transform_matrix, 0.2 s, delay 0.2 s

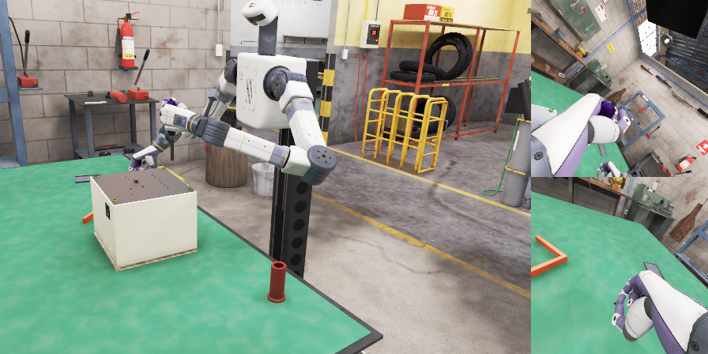R 515 -173 62, 17 23 -96, 91 -42 6, 0, tips 18 39 106, 19 52 108, 6 43 68, -10 41 61, -21 40 55. L 486 192 419, -11 -99 8, -99 9 -14, 0, tips 35 -64 102, 20 -38 67, 5 -37 67, -9 -33 63, -22 -31 60. Base. Camera 844 1512 655, -45 -83 -32, -89 46 5
right matrix: 0.385 0.907 0.171 0.515 0.881 -0.416 0.226 -0.173 0.276 0.063 -0.959 0.062; gripper: 0.000; thumb: 0.018 0.039 0.106; index: 0.019 0.052 0.108; middle: 0.006 0.043 0.068; ring: -0.010 0.041 0.061; little: -0.021 0.040 0.055
left matrix: -0.129 -0.986 -0.106 0.486 0.097 0.093 -0.991 0.192 0.987 -0.138 0.084 0.419; gripper: 0.000; thumb: 0.035 -0.064 0.102; index: 0.020 -0.038 0.067; middle: 0.005 -0.037 0.067; ring: -0.009 -0.033 0.063; little: -0.022 -0.031 0.060
base: 0.000 0.000 0.000

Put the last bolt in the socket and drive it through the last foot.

right matrix: 0.234 0.941 0.243 0.514 0.856 -0.318 0.407 -0.173 0.461 0.113 -0.880 0.162; thumb: 0.019 0.041 0.105; index: 0.019 0.050 0.106; middle: 0.006 0.043 0.069
left matrix: -0.104 -0.939 -0.328 0.494 0.121 0.316 -0.941 0.095 0.987 -0.138 0.081 0.432; thumb: 0.034 -0.065 0.102; index: 0.020 -0.045 0.058; middle: 0.005 -0.046 0.058; ring: -0.011 -0.044 0.054; little: -0.022 -0.039 0.048
